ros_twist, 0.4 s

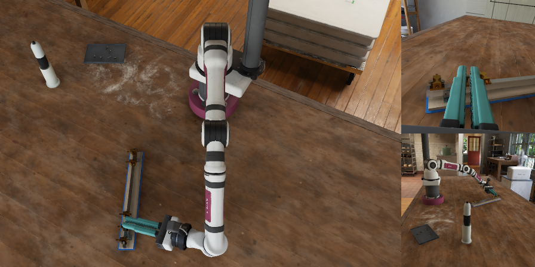R 518 12 810, 21 -97 -13, -98 -21 1, 6. Camera 763 382 1848, -48 -27 -84, -49 87 -1

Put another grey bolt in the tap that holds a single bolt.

twist: {linear: {x: 0.000, y: 0.000, z: 0.000}, angular: {x: 0.00, y: 0.00, z: 0.00}}
gripper: {position: 0.014}
